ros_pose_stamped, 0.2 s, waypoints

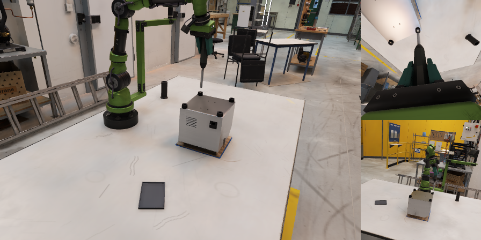R 362 144 378, 7 37 -93, -99 17 0, 33. Camera 752 -830 563, -40 80 -45, 88 47 5
pose: {position: {x: 0.3624, y: 0.1436, z: 0.3782}, orientation: {x: -0.632, y: 0.752, z: 0.121, w: 0.145}}
gripper: {position: 0.0334}

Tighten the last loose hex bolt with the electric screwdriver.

pose: {position: {x: 0.3632, y: 0.1446, z: 0.3672}, orientation: {x: -0.633, y: 0.753, z: 0.117, w: 0.138}}
gripper: {position: 0.0005}
